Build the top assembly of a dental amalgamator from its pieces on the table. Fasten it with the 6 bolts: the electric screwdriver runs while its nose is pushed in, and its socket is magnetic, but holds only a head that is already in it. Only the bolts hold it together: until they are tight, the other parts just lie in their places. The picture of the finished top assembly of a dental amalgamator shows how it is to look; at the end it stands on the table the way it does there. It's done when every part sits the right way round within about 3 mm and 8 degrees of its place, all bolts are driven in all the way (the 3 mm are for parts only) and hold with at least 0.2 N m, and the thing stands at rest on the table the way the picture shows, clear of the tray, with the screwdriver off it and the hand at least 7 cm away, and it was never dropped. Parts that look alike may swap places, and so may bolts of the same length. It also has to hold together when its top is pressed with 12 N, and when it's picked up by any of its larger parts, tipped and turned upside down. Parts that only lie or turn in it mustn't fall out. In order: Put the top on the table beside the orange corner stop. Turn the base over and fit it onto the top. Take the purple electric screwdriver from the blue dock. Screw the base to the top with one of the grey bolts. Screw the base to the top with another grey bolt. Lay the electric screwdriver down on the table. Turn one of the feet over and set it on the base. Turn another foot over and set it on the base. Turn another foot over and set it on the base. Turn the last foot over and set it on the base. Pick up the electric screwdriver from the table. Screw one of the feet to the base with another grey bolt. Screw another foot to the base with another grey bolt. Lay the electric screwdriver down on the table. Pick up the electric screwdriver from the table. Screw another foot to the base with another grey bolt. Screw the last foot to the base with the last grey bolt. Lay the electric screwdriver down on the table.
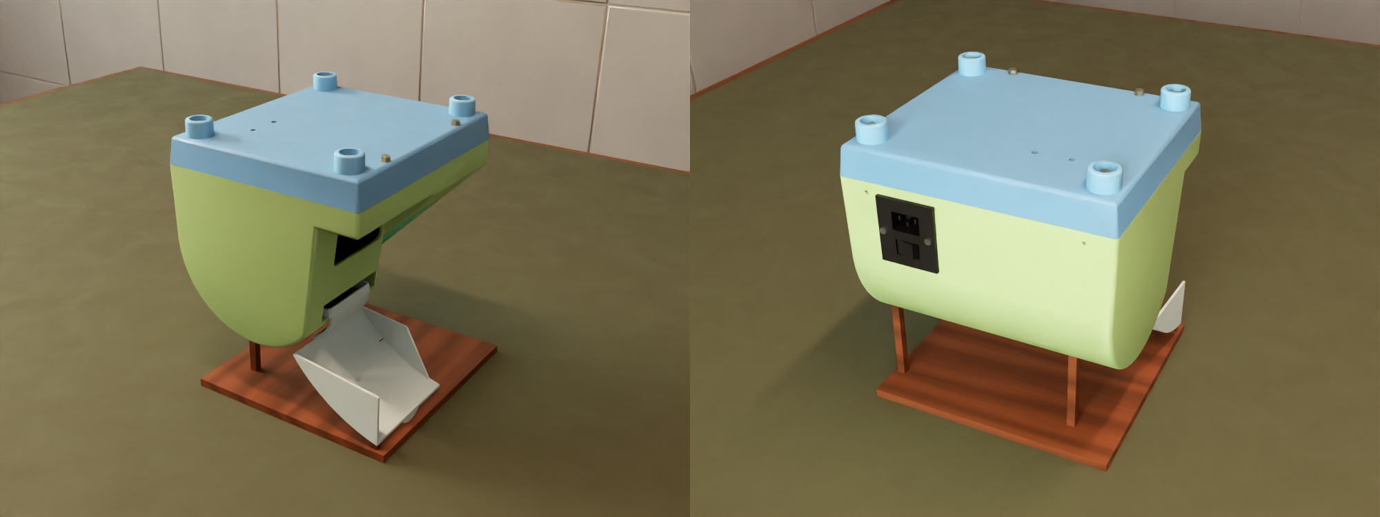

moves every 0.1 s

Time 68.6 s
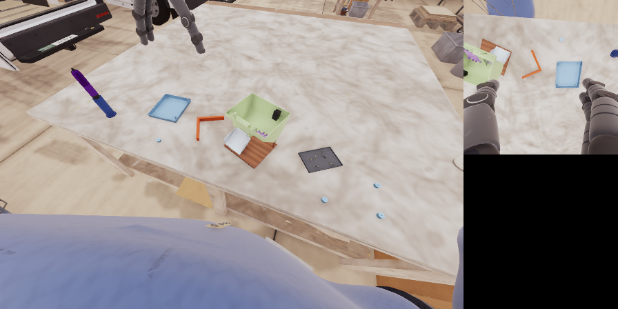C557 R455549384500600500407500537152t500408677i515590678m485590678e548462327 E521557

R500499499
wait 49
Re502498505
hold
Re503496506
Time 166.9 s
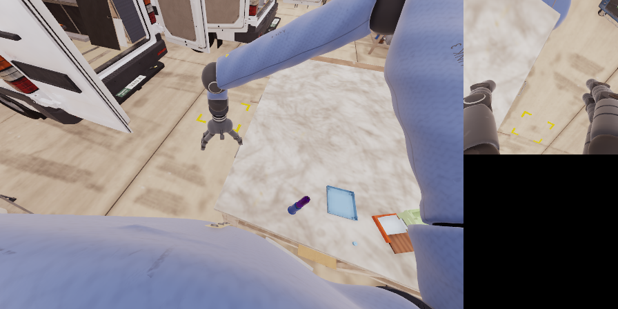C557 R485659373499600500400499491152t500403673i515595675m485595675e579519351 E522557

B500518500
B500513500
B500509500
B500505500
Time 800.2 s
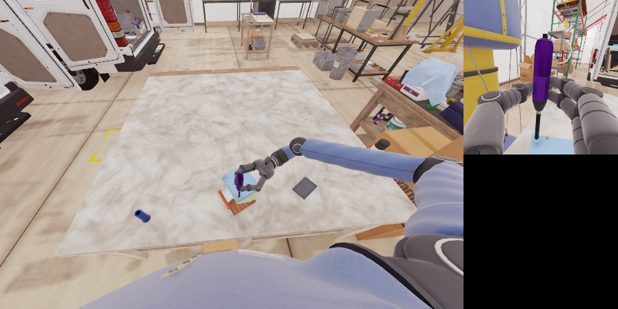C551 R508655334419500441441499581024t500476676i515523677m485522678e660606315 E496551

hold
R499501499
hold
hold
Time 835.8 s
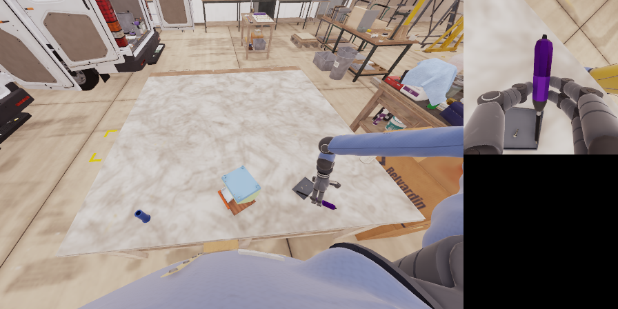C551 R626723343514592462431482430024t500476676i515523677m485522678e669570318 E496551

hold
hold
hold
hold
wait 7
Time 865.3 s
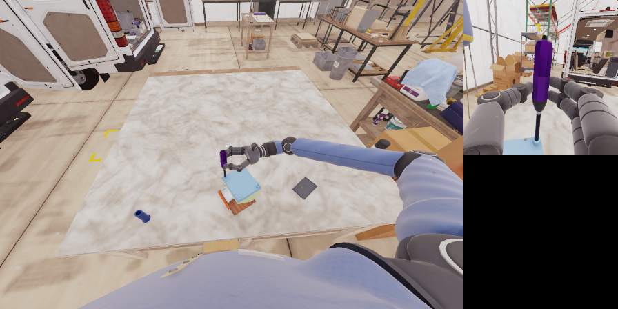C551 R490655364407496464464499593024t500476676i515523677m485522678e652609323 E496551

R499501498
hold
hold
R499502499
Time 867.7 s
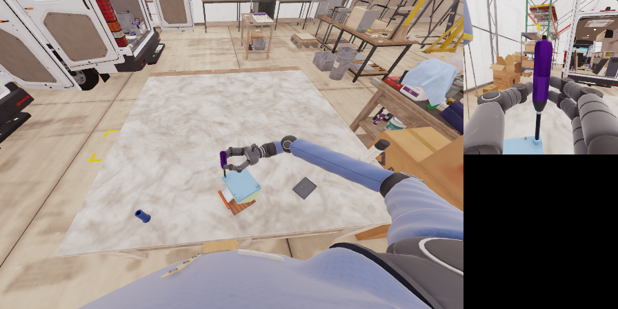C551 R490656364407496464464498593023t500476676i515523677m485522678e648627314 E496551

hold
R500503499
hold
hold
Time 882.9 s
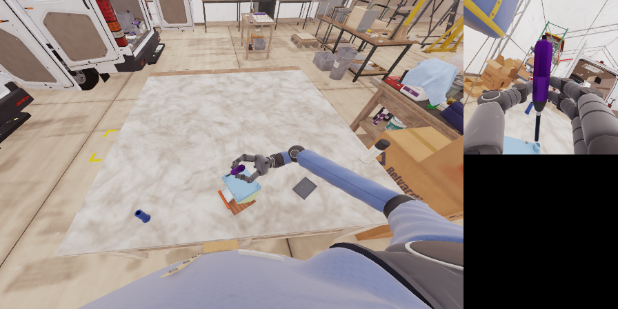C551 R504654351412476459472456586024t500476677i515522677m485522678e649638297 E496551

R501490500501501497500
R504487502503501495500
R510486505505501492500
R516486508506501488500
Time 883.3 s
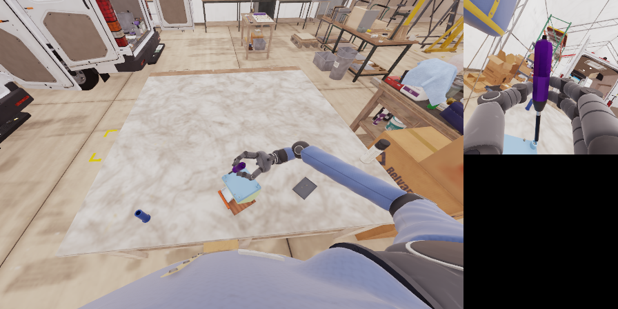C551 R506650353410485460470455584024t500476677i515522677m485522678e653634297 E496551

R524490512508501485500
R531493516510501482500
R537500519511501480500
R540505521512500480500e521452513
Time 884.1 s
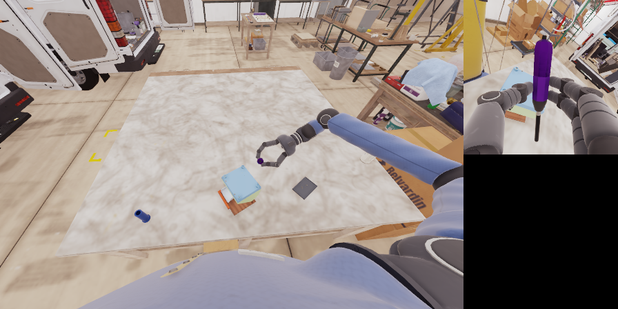C551 R537657369416542466448454571024t500476677i515523677m485522678e668602305 E496551

R537526521510498483500
R537528521510497483500
R536530520509497484500
R535529520509497484500
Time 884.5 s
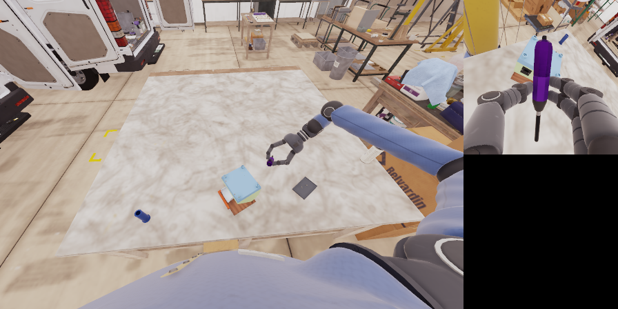C551 R554670379429565471435458564024t500476677i515523677m485522678e668596309 E496551

R534531519509497484500e498483513
R533532517509497484500e500473515
R532533517509497484500e498478514
R532535518509497483500
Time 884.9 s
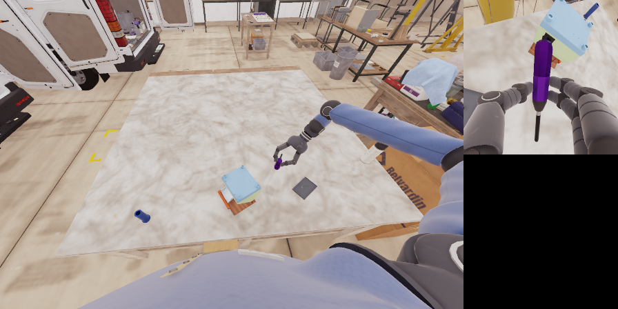C551 R570685387447582477424466556024t500476676i515523677m485522678e667588314 E496551

R530537517509497483500
R528539516509496483500
R526539515509496482500
R524539514509495481500e487507515
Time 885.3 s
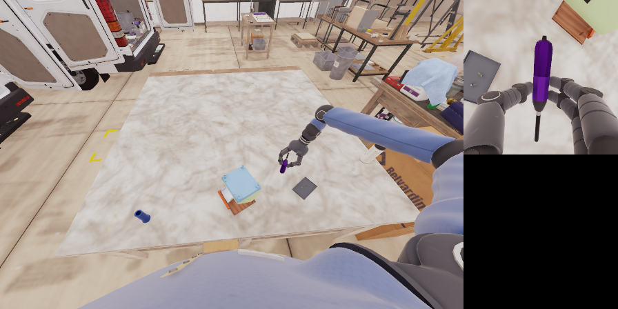C551 R584702394469594486415479548024t500476676i515523677m485522678e664590318 E496551

R520540511508495482500
R514539509508496484500
R508536505506497486500
R505532503505498490500
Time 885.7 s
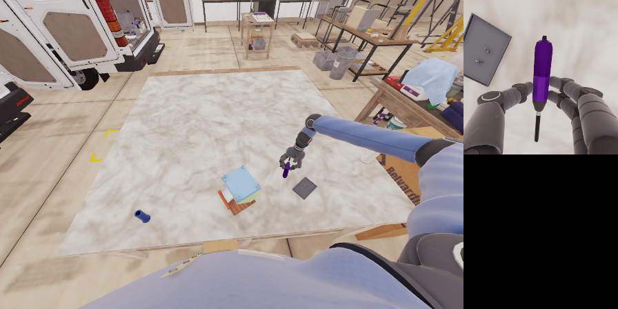C551 R592720399492600494409496541024t500476676i515523677m485522678e658595324 E496551

R501526501503498494500
R500519499502499497500
R497511499
R498507499
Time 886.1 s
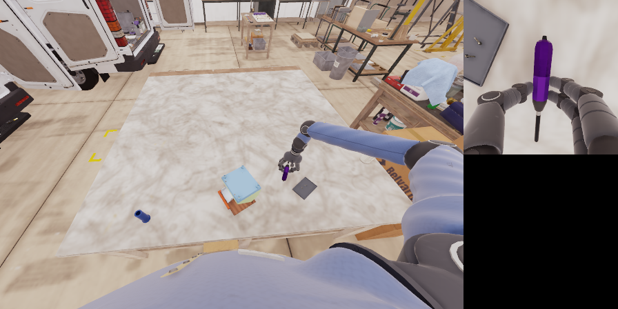C551 R593729400498600496408499540024t500476676i515523677m485522678e655599325 E496551

hold
hold
R499498498
hold
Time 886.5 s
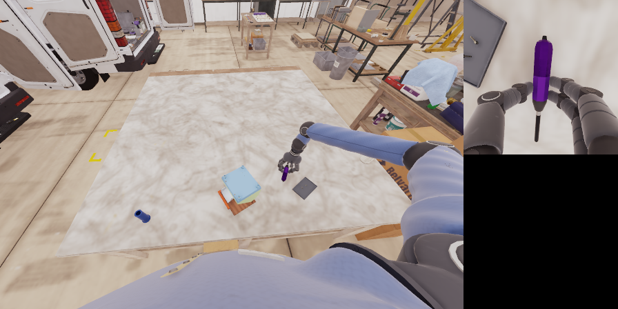C551 R593730400498600497408499540024t500476676i515523677m485522678e655600325 E496551

hold
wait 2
R499499499500500499500
R499501499
R499502498e497501503
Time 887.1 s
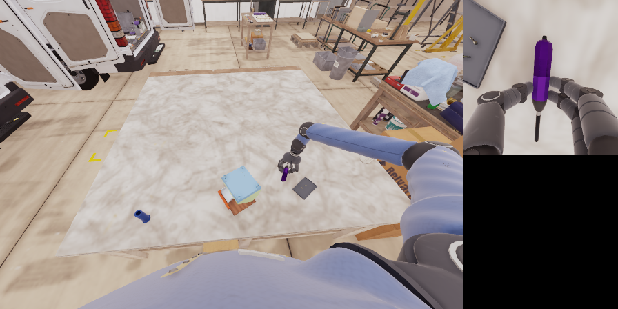C551 R593731400499600497408500540024t500476676i515523677m485522678e655600325 E496551

R499503498
R499502499
R499497499
hold
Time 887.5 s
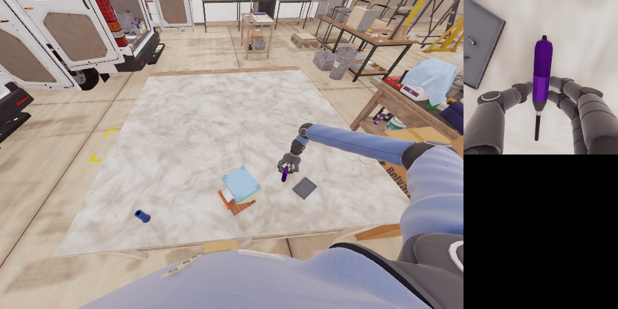C551 R593732400499600496408500540024t500476676i515523677m485522678e655600326 E496551

hold
Rt500530486
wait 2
R499498499t500527488i500480492m500478491
Rt500512496i500491497m500490497
Rt500499500i500500501m500501500
Rt500498500i500502500m500502500
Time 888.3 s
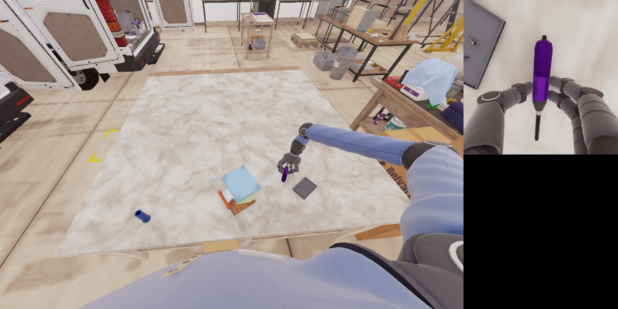C551 R593732400499600496408500540026t500475677i515523678m485523678e655600326 E496551

Rt500498500i500503500m500503500
Rt500497500i500504500m500503500
R499499499t500491500i500509500m500509500
Rt500489499i500509500m500510499
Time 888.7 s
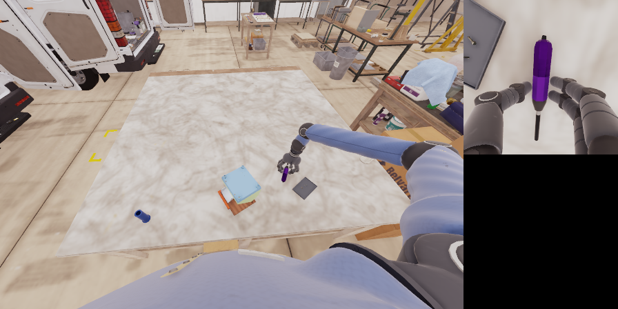C551 R593732400499600497408500540035t500470677i515528678m485527678e655600326 E496551

Rt500493499
Rt500497500m500504500
Ri500502500
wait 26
Rt500503500i500498500m500497500
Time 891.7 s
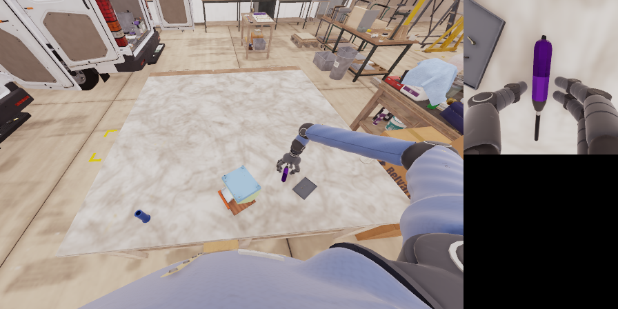C551 R593732400499600497408500540050t500463677i515535678m485535678e655600326 E496551

R499498499501501499500t500505500i500496500m500495500
R500499498502501499500t500505500m500495500
R500499498504500498500t500504500i500496500
R501499498506500498500t500505499i500497500m500496499
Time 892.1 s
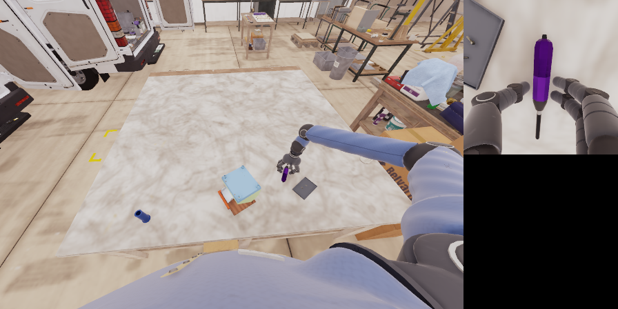C551 R593732399501600501409500540040t500468677i515531678m485530678e655600324 E496551

R500499498505500498500t500512497i500492499m500491498
R499500498504500498500t500499500i500499500m500499500
R498499499503500499500t500497501m500502501
Rt500494502m500504501
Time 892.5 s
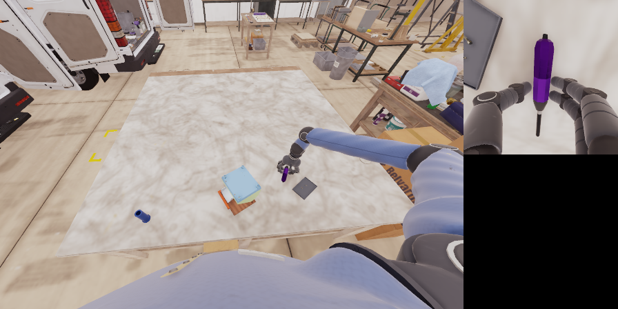C551 R593733399503600506409500541036t500470676i515529677m485528678e657600322 E496551

hold
Rt500499500m500501500
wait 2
R499499499
hold
R499500499
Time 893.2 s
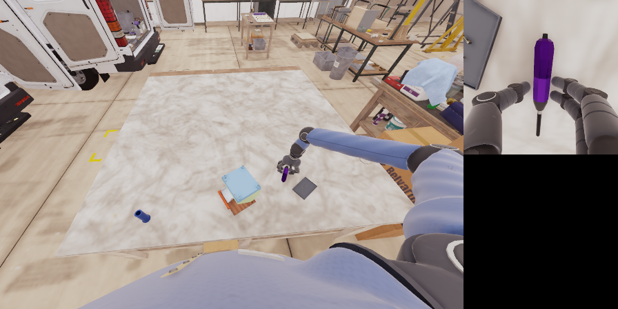C551 R593733399502600506409500541038t500469677i515529677m485530678e657600322 E496551

R499500499
R499500499
Ri500501501
Rt500505500i500497501m500495500
hold
Rt500505500i500496501m500495500
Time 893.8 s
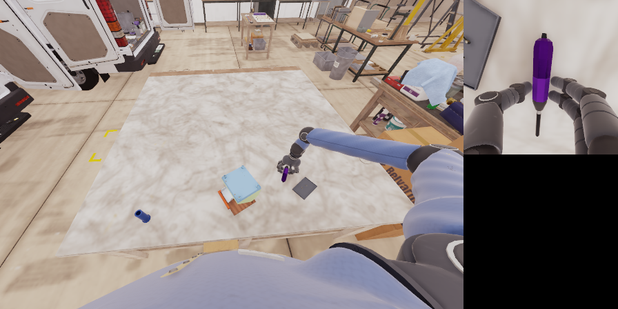C551 R593733400502600506409500541031t500473677i515527678m485526678e657600322 E496551

Rt500505500i500495500m500495500
Rt500501500i500495500m500495500
Ri500494500m500499500
Rt500499500i500495500
Ri500495500
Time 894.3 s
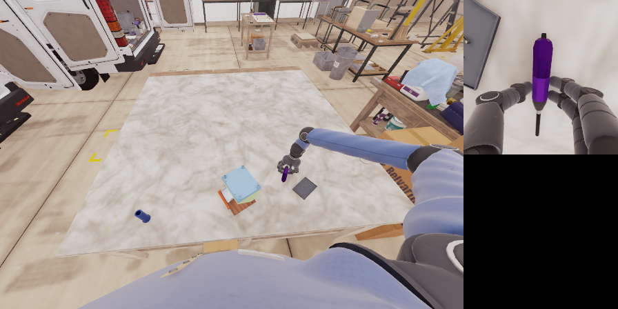C551 R593733400502600506409499541029t500473677i515524678m485524678e657600322 E496551

R501500498i500494500
Rt500511496i500492497m500492497
Rt500523491i500484494m500483494
Rt500532486i500476490m500475491
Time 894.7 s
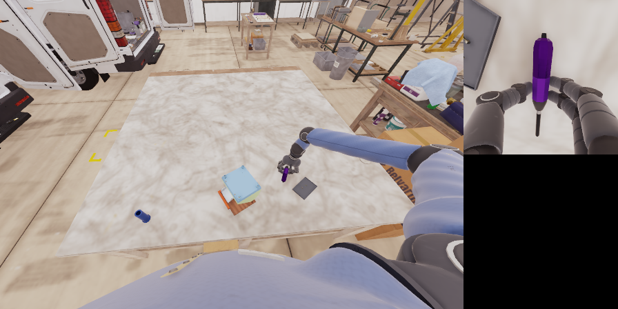C551 R593733400502600506409499541024t500476676i515523678m485523678e657600322 E496551

Rt500530487m500476491
Re497530484
Rt500528487
hold
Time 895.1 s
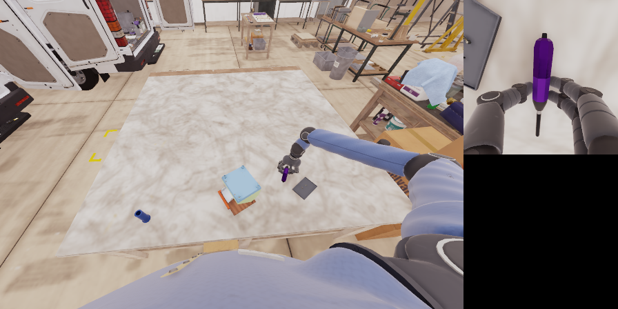C551 R594733399502600506409499541024t500477676i515523678m485523678e657607318 E496551

hold
hold
hold
hold
hold
Rm500476490
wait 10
Ri500476490
hold
hold
hold
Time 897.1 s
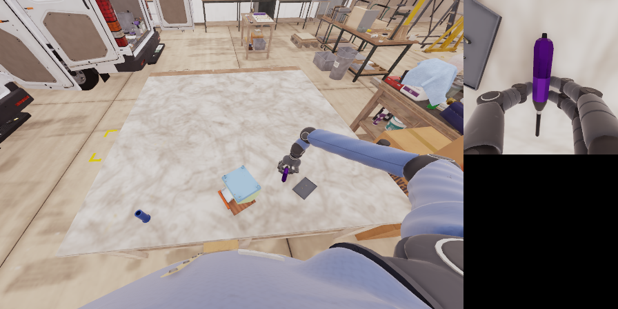C551 R594733400502600506409500541024t500476676i515522678m485522678e657607318 E496551

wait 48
R499498499
R498495499
R499491498500499499500t500528488
R501486497501497499500
R506482494502493498500
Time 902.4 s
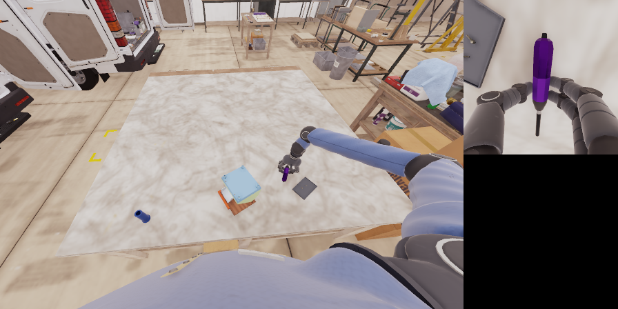C551 R594731399503600506408500539024t500476676i515522678m485522678e658606317 E496551

R512481490504488497500
R519483486505484495500
R525487482505479494500
R529490480506476492500
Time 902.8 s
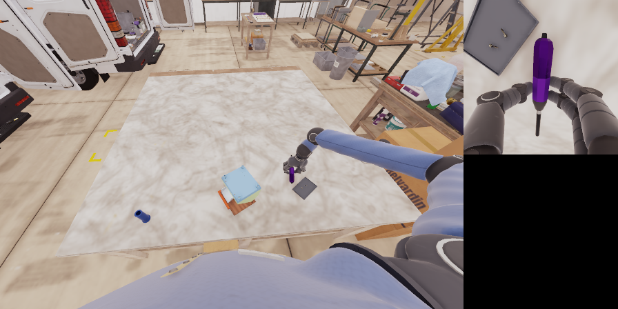C551 R602724394507599514401505517024t500476676i515522678m485522678e666600310 E496551

R531492478506475491500
R531492477506474490500
R531491478505474489500
R530491477504475488500
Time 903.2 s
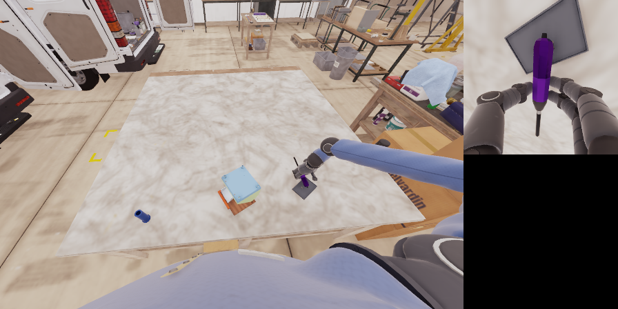C551 R615722385514596526404520480024t500476676i515522678m485522678e676591296 E496551

R531491478503476487500
R532491478503476486500
R532490477502476485500
R531490476501476484500
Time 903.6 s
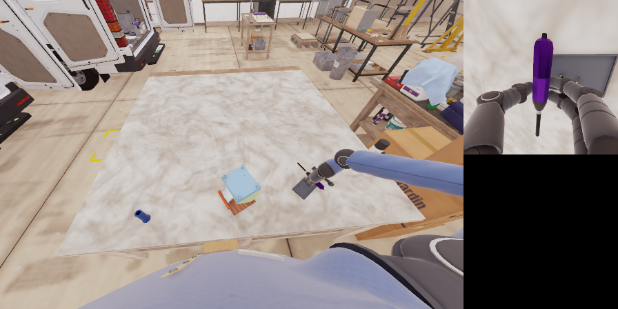C551 R629719376523591536424539449024t500476676i515522678m485522678e684582283 E496551

R532490476500477483500
R534491476499478482500
R534492475498479481500
R533493476497481481500
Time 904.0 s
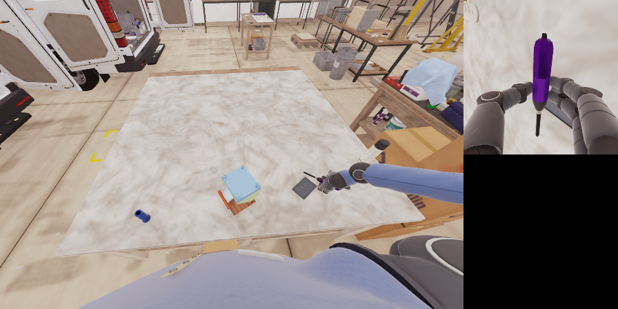C551 R644716367533584543457554428024t500476676i515522678m485522678e688574272 E496551

R528496479496483483500
R523500483497486486500
R516505488498490490500i500475490m500475490
R511509491498494493500
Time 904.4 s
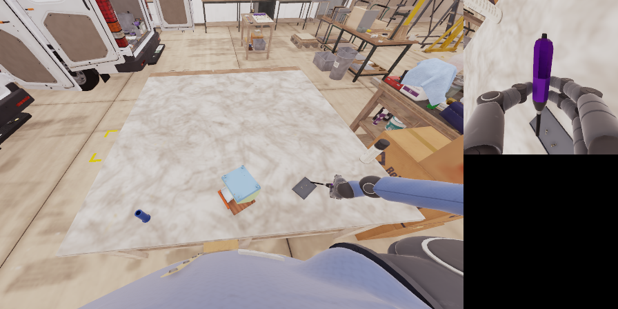C551 R655716360540579546484556418024t500476676i515522678m485522678e690570266 E496551

R505511495499497496500
R502510497
R500507498
R499503499
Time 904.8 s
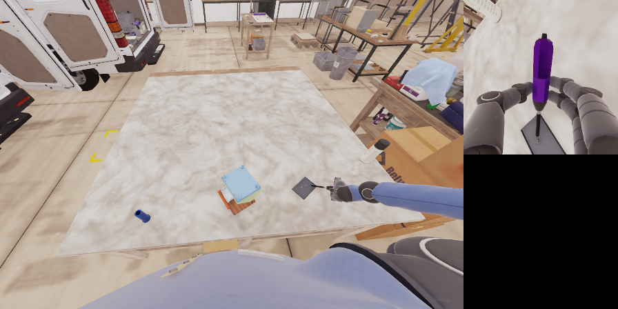C551 R657721359542578546488555417024t500476676i515522678m485522678e689573266 E496551

hold
R499498499
hold
Rt500527488
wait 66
R498497499
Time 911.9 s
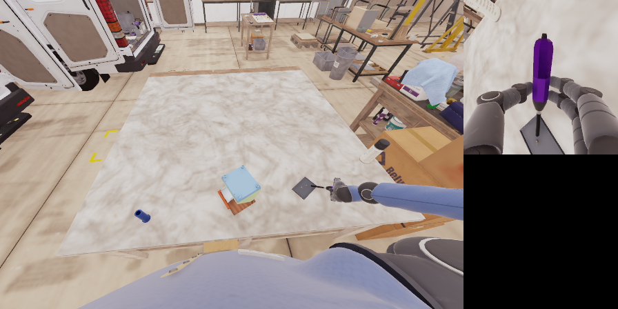C551 R657722359542578546488555418024t500476676i515522678m485522678e689573267 E496551

R497498499
R495499499500501500500
R494500499500502499500e498504508
R493500500500502499500i500475489
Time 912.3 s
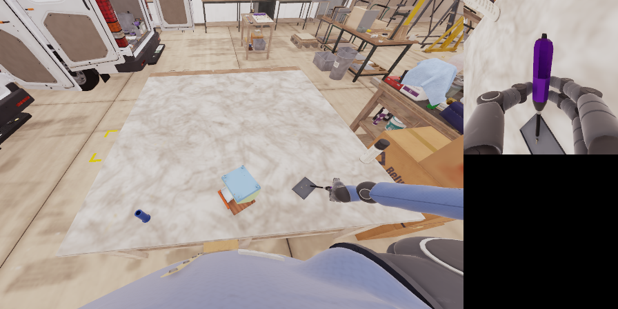C551 R655722359543578546487555418024t500476676i515522678m485522678e689574268 E496551

R493500500500502500500
R494501497500502500500
R493501498500502500500
R493500499
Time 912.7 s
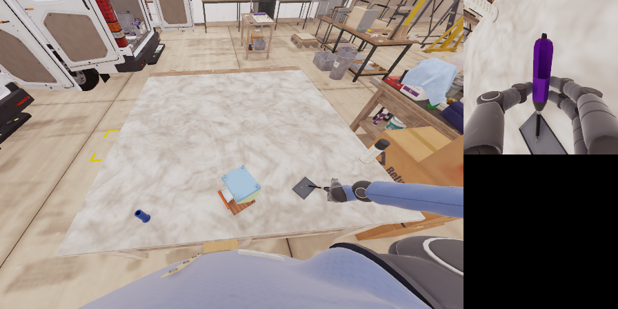C551 R653724359544578545485555418024t500476676i515522678m485522678e688576271 E496551

R494499500500501499500
R496499500
R496498500
R495498501
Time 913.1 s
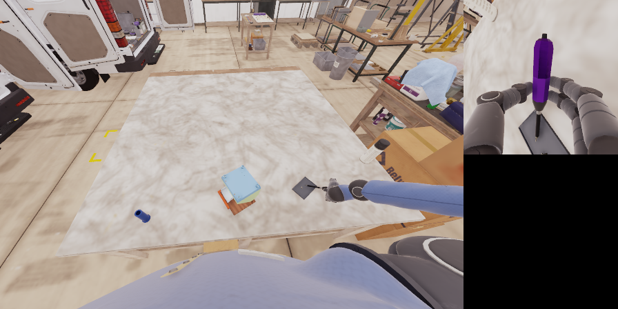C551 R651724359545578544485555418024t500476676i515522678m485522678e688578272 E496551

R494498501
R493498501
R492497502
R490497503
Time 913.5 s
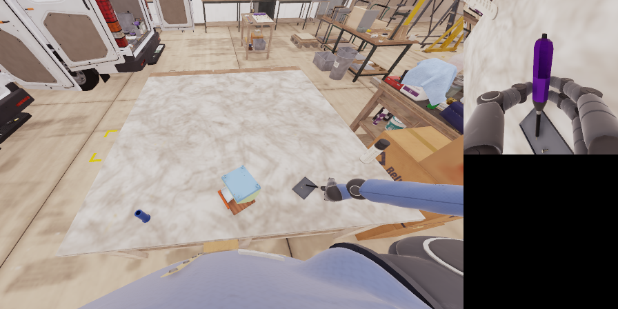C551 R649724360545578544485555418024t500476676i515522678m485522678e687579273 E496551

R490497504
R490498504
R489498503
R490497504501499500500
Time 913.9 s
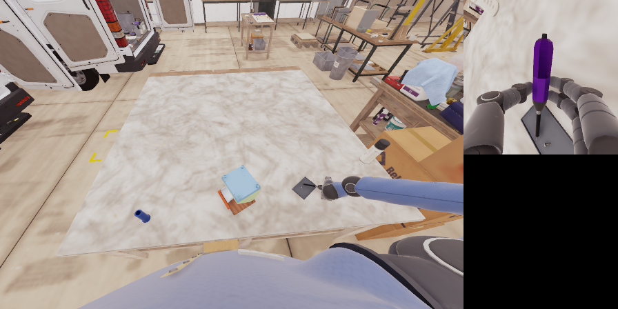C551 R645724362545578544484555418024t500476676i515522678m485522678e686581276 E496551

R494497506500496500500
R499497507500494500500
R501497508500492500500
R502497508501490499500
